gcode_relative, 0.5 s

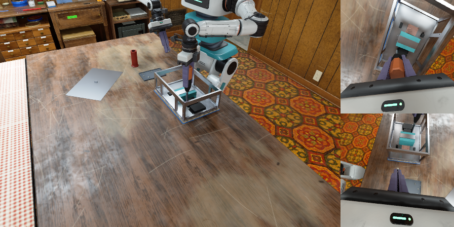R 392 41 922, 8 55 -83, 98 -17 -2, 2. L 519 358 913, 0 1 -100, -94 -34 0, 34. Base. Camera 1174 1041 1522, -48 -59 -65, -78 63 0

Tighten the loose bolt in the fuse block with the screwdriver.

T1 G91 G1 X0.0 Y0.0 Z0.0 A0.0 B0.0 C0.0 S0.2
T2 G91 G1 X0.0 Y0.0 Z-1.2 A0.0 B0.0 C0.0 S23.8
